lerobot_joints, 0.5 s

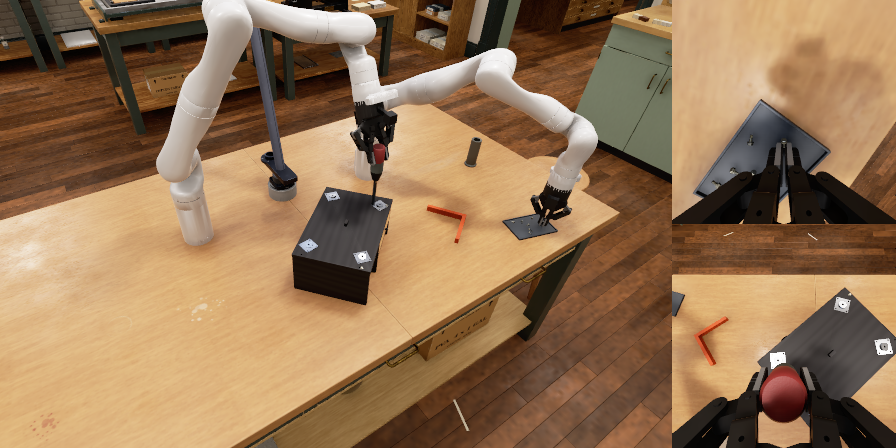R joints 49 28 -33 77 39 76 93, 355 123 315, 40 1 -92, 1 -100 -1, 36. L joints -21 61 22 62 -22 61 -69, 608 652 28, 0 0 -100, 93 37 0, 3. Camera 1112 -519 932, -62 42 -66, 54 84 2
{"right_j1.pos": 48.9, "right_j2.pos": 28.3, "right_j3.pos": -33.2, "right_j4.pos": 77.4, "right_j5.pos": 39.4, "right_j6.pos": 76.0, "right_j7.pos": 92.9, "right_grip.pos": 42, "left_j1.pos": -21.1, "left_j2.pos": 60.8, "left_j3.pos": 22.0, "left_j4.pos": 61.6, "left_j5.pos": -21.9, "left_j6.pos": 61.2, "left_j7.pos": -68.8, "left_grip.pos": 3}

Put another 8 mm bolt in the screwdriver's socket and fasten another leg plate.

{"right_j1.pos": 48.7, "right_j2.pos": 28.2, "right_j3.pos": -33.3, "right_j4.pos": 77.3, "right_j5.pos": 39.1, "right_j6.pos": 76.2, "right_j7.pos": 93.2, "right_grip.pos": 30, "left_j1.pos": -20.9, "left_j2.pos": 59.6, "left_j3.pos": 22.3, "left_j4.pos": 61.2, "left_j5.pos": -21.6, "left_j6.pos": 63.0, "left_j7.pos": -69.1, "left_grip.pos": 3}
